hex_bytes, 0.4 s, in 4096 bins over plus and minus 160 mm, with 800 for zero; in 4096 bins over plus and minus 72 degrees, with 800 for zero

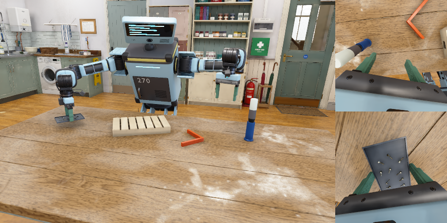R -560 434 1216, 0 100 0, 56 0 -83, 96. L 304 275 1111, -1 100 1, -85 -1 53, 80. Base. Camera 491, 1 31 95, 100 -2 0

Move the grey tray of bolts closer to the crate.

A5A7D981A7FE7F94F838571F3CC66680B8076BF457800800800
